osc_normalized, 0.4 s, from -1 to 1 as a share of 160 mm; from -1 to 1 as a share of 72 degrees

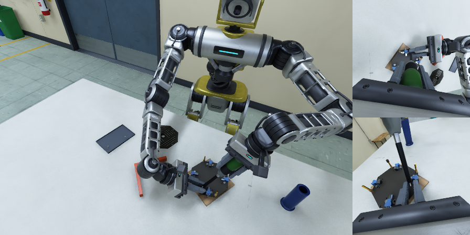R 527 28 37, -22 84 -50, 97 26 0, 13. L 511 88 162, 11 -39 -91, -19 -91 37, 36. Base. Camera 856 24 658, -70 -21 -68, -32 95 4

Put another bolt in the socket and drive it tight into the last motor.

[0.000, 0.000, 0.000, 0.000, 0.000, 0.000, 0.76, -0.023, -0.033, 0.122, 0.047, 0.009, 0.000, 0.52, 0.000, 0.000, 0.000]
